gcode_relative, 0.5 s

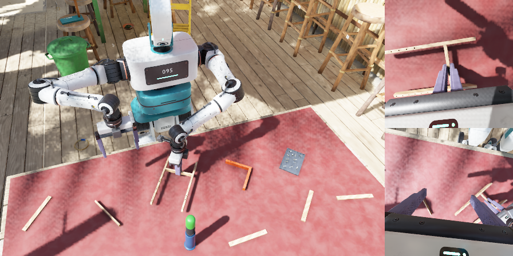R 370 -280 218, 0 0 -100, 0 100 0, 128. L 436 -47 44, 0 -1 -100, -83 56 -1, 8. Base. Camera 1222 -277 1186, -65 24 -72, 34 94 1

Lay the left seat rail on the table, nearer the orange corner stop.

T2 G91 G1 X9.7 Y33.5 Z20.3 A0.3 B0.2 C-14.2 S0.0
